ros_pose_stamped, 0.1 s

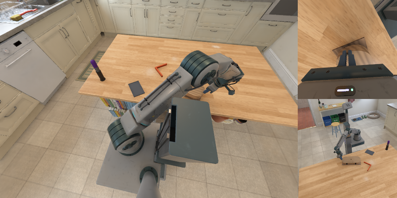R -407 -425 68, 17 -16 -97, 66 75 -1, 6. Base. Head -80 58. Camera -65 82 668, 9 -52 -85, -99 -17 0
pose: {position: {x: -0.4071, y: -0.4247, z: 0.0681}, orientation: {x: 0.348, y: 0.930, z: -0.046, w: 0.109}}
gripper: {position: 0.0060}
base: {forward: 0.0000, left: 0.0000, turn_left: 0.000}
head: {pan: -1.397, tilt: 1.014}

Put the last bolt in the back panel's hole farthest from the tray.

pose: {position: {x: -0.4070, y: -0.4246, z: 0.0681}, orientation: {x: 0.348, y: 0.930, z: -0.046, w: 0.109}}
gripper: {position: 0.0200}
base: {forward: 0.0003, left: 0.0000, turn_left: 0.000}
head: {pan: -1.395, tilt: 1.014}
